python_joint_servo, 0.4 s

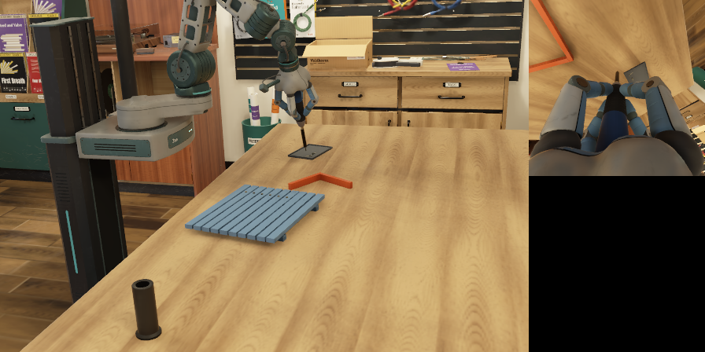R joints -30 41 8 126 -32 43 -79, 509 167 956, 3 39 -92, -3 92 39, 24, tips 0 -22 155, 20 0 155, 0 21 155, -21 0 155. Torso joints 597. Base. Camera 994 -1666 1400, -30 90 -32, 95 30 -5
arm.servo_j([-0.519, 0.712, 0.141, 2.205, -0.565, 0.756, -1.384])
arm.gripper.move(0.024)
arm.move_thumb(0.000, -0.022, 0.155)
arm.move_index(0.020, 0.000, 0.155)
arm.move_middle(0.000, 0.021, 0.155)
arm.move_ring(-0.021, 0.000, 0.155)
torso.move(0.597)
base.move(0.000, 0.000, 0.000)

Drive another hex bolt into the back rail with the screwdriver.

arm.servo_j([-0.432, 0.608, 0.128, 2.063, -0.283, 0.950, -1.749])
arm.gripper.move(0.009)
arm.move_thumb(-0.001, -0.003, 0.145)
arm.move_index(-0.007, -0.001, 0.138)
arm.move_middle(-0.007, -0.011, 0.134)
arm.move_ring(0.013, -0.001, 0.133)
